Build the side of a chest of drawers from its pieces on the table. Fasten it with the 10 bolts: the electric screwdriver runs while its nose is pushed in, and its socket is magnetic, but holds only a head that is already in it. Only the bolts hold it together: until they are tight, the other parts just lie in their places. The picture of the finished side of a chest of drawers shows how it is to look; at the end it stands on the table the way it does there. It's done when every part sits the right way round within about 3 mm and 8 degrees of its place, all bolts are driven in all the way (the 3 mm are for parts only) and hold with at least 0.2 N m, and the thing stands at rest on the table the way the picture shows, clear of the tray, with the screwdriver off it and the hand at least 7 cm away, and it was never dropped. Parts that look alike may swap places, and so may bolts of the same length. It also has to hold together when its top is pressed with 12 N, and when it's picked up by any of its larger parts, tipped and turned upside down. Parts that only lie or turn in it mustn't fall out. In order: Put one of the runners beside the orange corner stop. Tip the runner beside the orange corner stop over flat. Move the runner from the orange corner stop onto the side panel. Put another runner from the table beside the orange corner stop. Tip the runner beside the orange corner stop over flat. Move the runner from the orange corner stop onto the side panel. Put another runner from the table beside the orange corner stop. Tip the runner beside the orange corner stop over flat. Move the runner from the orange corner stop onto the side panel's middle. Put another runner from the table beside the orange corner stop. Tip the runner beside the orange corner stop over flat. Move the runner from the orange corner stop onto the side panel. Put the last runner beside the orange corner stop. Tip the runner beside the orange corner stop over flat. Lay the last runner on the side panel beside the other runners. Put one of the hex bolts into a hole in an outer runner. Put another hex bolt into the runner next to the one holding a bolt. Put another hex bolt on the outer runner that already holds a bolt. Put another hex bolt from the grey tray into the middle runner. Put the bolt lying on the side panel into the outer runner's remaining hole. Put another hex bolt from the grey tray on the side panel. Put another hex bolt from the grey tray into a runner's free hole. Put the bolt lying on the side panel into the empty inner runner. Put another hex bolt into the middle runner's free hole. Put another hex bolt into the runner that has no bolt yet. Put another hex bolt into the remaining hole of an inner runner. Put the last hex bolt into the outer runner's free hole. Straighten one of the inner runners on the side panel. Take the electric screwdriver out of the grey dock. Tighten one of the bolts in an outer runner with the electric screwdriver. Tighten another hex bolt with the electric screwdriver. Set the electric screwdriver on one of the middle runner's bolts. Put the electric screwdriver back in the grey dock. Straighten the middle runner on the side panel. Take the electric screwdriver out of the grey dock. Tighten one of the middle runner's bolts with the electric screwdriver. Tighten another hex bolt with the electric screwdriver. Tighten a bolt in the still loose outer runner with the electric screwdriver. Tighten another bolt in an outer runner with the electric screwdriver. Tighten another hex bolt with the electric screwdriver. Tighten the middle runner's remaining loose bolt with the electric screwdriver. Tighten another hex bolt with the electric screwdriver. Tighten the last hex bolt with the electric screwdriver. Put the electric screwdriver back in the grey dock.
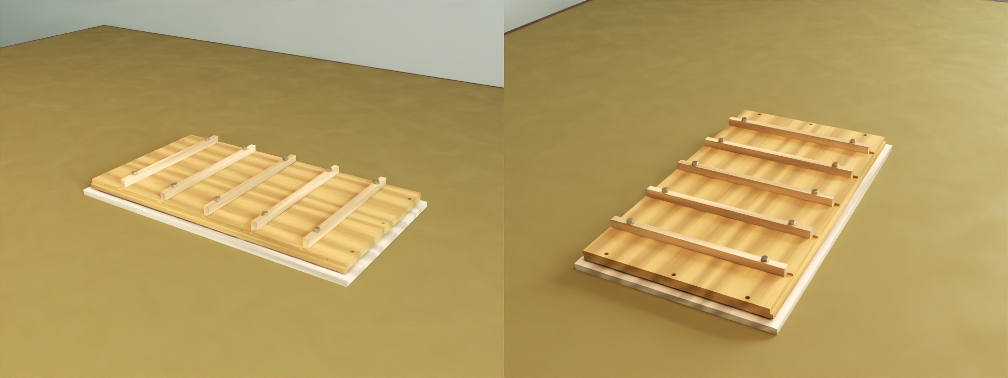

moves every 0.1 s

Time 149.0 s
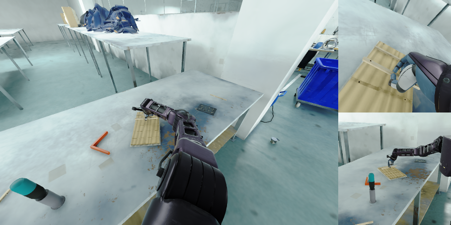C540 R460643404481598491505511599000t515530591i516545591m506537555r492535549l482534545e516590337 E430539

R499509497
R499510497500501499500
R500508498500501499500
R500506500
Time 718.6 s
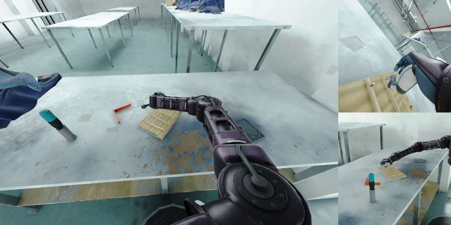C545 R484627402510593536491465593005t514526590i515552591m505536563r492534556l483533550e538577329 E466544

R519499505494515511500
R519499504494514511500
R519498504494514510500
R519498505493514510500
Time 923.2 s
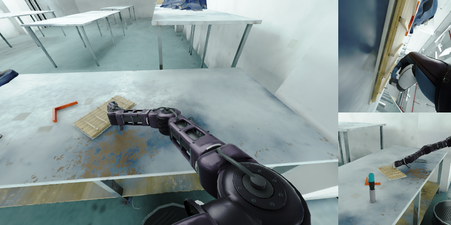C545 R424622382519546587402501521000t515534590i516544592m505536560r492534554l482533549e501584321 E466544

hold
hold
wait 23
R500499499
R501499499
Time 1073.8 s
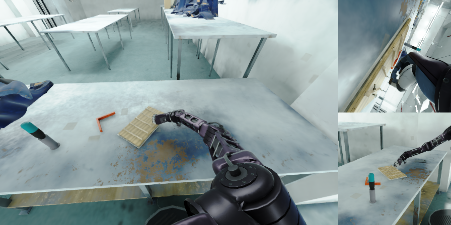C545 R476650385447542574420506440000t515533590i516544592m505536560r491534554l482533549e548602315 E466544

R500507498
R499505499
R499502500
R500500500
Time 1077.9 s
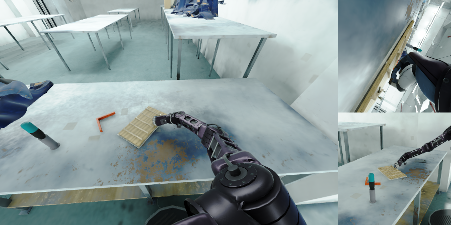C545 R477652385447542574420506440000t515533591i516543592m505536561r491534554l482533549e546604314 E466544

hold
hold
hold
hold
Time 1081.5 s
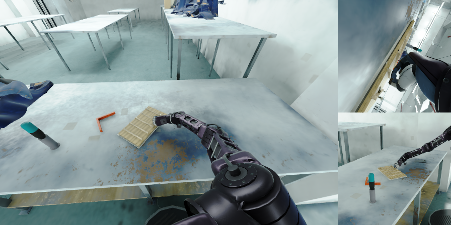C545 R477653385447542574420506440000t515533591i516543592m505536561r491534554l482533549e546604314 E466544

hold
Rt500499500i500501500
Rt500496500i500503500
Rt500494500i499506500
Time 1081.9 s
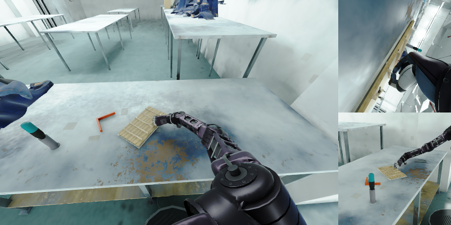C545 R477653385447542574420506440000t515532591i516544592m505536561r491534554l482533549e546604314 E466544

Ri499509500m500500501r500500501
Rt500497500l500500501
Rm500500501r500500501
Rt500499500i500501500
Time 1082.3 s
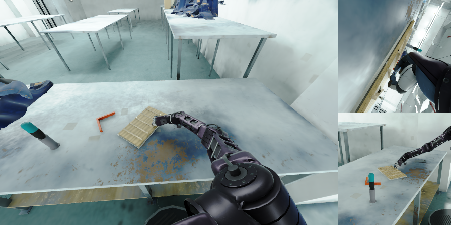C545 R477653385447542574420506440005t515527591i515553592m505536562r491534555l482533550e546604314 E466544

Rr500500501
hold
R499498499
R499497499m500500501
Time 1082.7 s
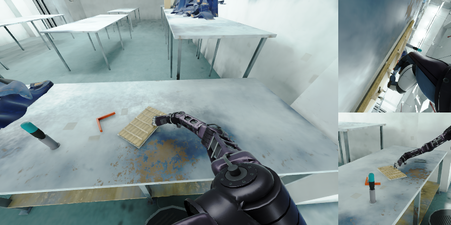C545 R477652385447542574420506440006t515526591i515553592m505536562r491534556l482533550e546604314 E466544

R501496498
R503496495
R504495494
R503494494
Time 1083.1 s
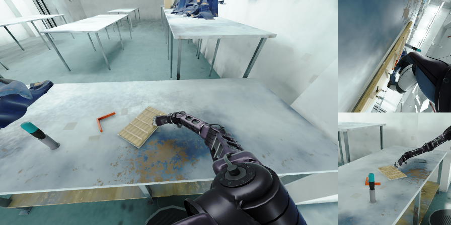C545 R478651383448542574420506440006t515526591i515553592m505536563r491534556l482533550e549603314 E466544

R502490494
R502487495
R501486497
R501487498
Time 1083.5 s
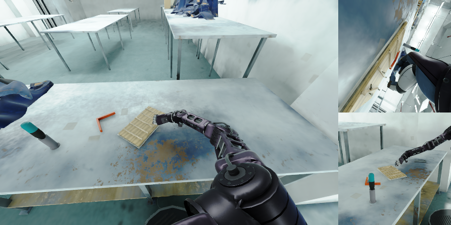C545 R479646382448542574420506440006t515526591i515553592m505536563r491534556l482533550e554601314 E466544

R500491499
hold
hold
hold
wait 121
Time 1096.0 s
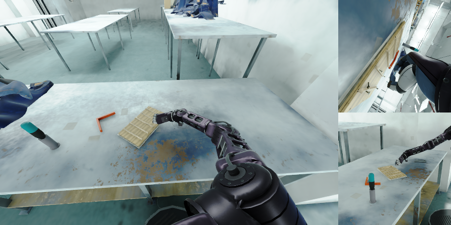C545 R479644382447542574420506440006t515526591i515553592m505536563r491534556l482533550e556600314 E466544

R500497499
R499493499
R499490499
R500489499
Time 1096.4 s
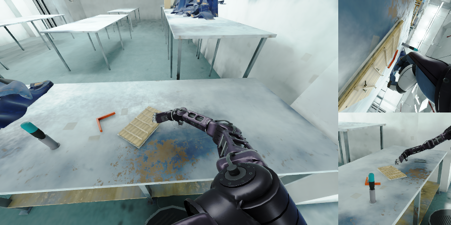C545 R479642382447541574420506440006t515526591i515553592m505536563r491534556l482533550e557599314 E466544

R500492500
hold
hold
hold
R500499498
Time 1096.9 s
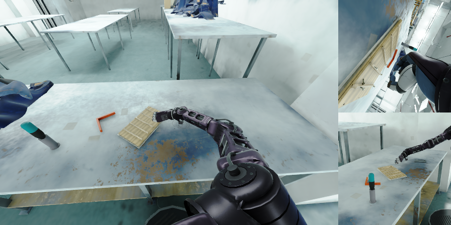C545 R479640382447542574420506440006t515526591i515553592m505536563r491534556l482533550e557598315 E466544

hold
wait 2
Rt500501499i500499501
Rt500504495i499495507
Rt501509488i499491511
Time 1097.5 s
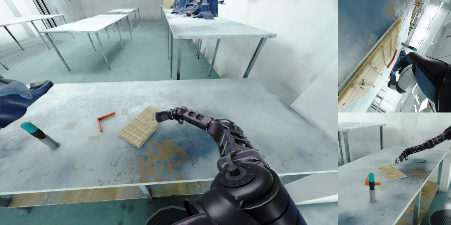C545 R479640382447542574420506440002t515529587i514551597m505536563r491534556l482533550e558598315 E466544

Rt502509482i500490510l499500500
Rt502507484
Rt502503490i501494501
Rt501501495
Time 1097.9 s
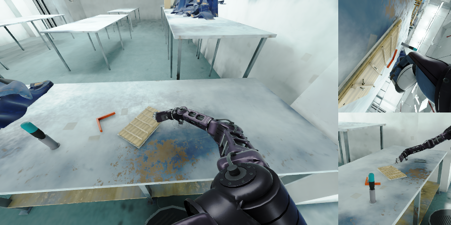C545 R479640382447542574420506440000t517537570i515542605m505536563r491534556l482533550e558598315 E466544

hold
Rt500500498
Rt500500499
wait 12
R500499500498501501500
R500499501496504501500
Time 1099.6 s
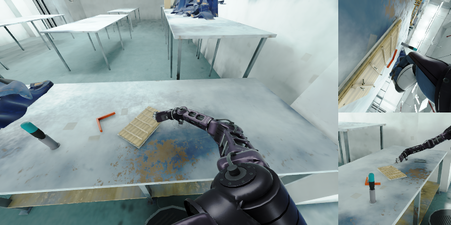C545 R479640382448542574420505440000t518537568i515541605m505536563r491534556l481533550e558598315 E466544

R500498502493507501500
R501498502490508502500
R501499503488510502500
R502499504487511502500
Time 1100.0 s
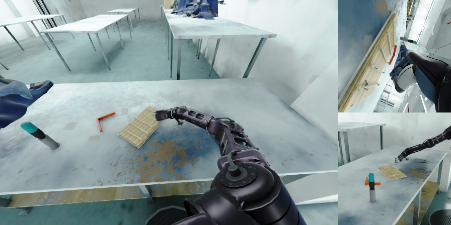C545 R480640383455551573414496450000t518537568i515541605m505536563r491534556l481533550e558596316 E466544

R502499503487512502500
R503499503486512503500
R503499503486512503500
R503499504486512502500
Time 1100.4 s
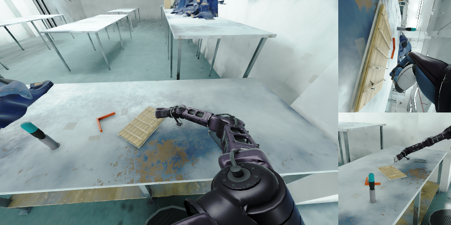C545 R481641385464562570407485465000t518537568i515541605m505536563r491534556l481533550e559592318 E466544

R503499504486512502500
R502499505486512503500
R502499505486512503500
R502499504486512502500
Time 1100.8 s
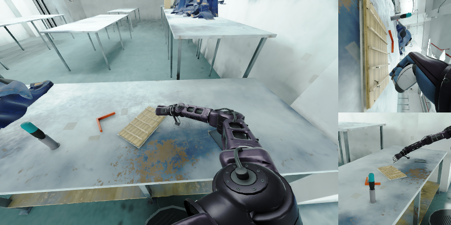C545 R483641387474576559404476488000t518537568i515541605m505536563r491534556l481533550e558587321 E466544

R502499504486513502500
R503499504486512502500
R503499504486512502500
R504499505486512503500
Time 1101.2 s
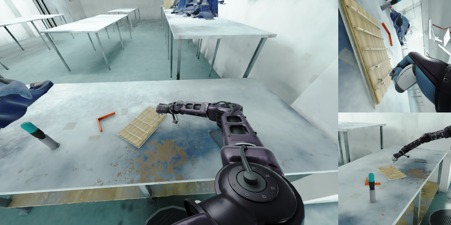C545 R484642389481586547404473511000t518537568i515541605m505536563r491534556l481533550e556580325 E466544

R503500504486512503500
R503501503487511502500
R502502503489510502500
R502504503491508501500
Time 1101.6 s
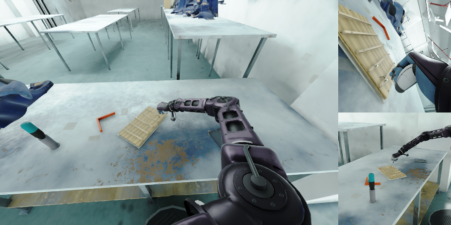C545 R486642391484593533409473532000t518537568i515541605m505536563r491534556l481533550e553575327 E466544

R501506501493506501500
R500506501496504500500
R500505500
R500502499500500500500
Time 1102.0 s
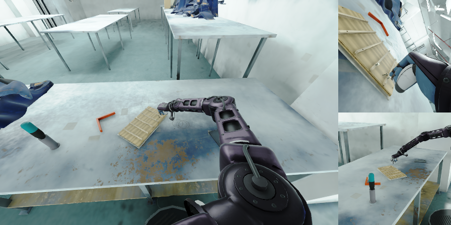C545 R486645392485595527411475539000t518537568i515541605m505536563r491534556l481533550e550576327 E466544

hold
hold
hold
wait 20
R499503499
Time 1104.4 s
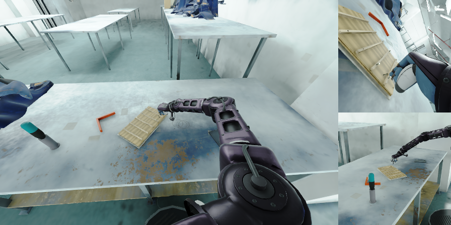C545 R486646392485595527411475539000t518537568i515541605m505536563r491534556l481533550e550576327 E466544

R499508500
R500511500
R500511499
R500509499
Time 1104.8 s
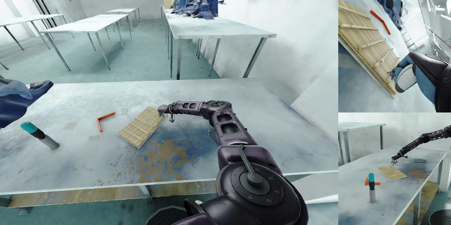C545 R486650392485595527411475539000t518537568i515541605m505536563r491534556l481533550e549581326 E466544

R501507499
R501504499
R500501499
hold
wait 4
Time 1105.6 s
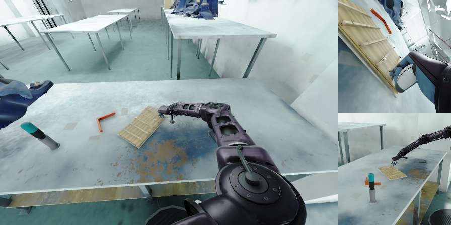C545 R487652392485595527411475539000t518537568i515541605m505536563r491534556l481533550e548583326 E466544

R499500499
R499501499
hold
R500501499
